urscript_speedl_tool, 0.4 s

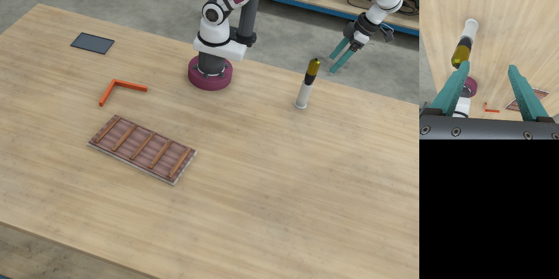R 460 763 1028, -32 95 6, -19 0 -98, 62. Camera 1781, 7 75 66, 100 -9 0

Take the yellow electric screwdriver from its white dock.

speedl(in_tool([-0.008, -0.137, 0.027, -0.05, 0.05, -0.13]), a=5)
rq_move(58)
